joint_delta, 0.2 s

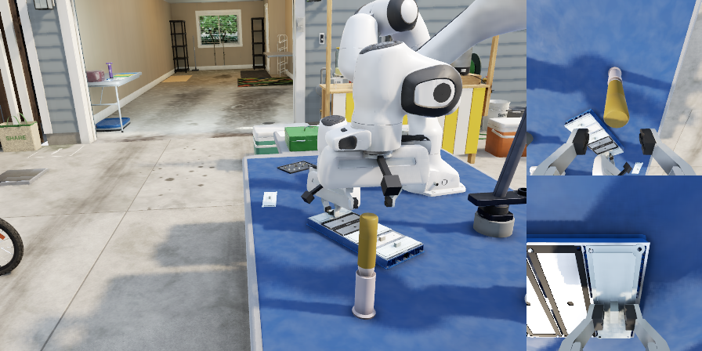R joints 8 24 20 142 -27 17 23, 446 -111 800, -1 0 -100, 49 -87 -1, 22. L joints -13 -18 18 150 7 47 89, 470 328 1012, 0 0 -100, 100 0 0, 56. Camera 710 1047 1322, -5 -94 -33, -100 6 -3

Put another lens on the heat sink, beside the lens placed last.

R492490509504508506493500 L500500500500501501499500
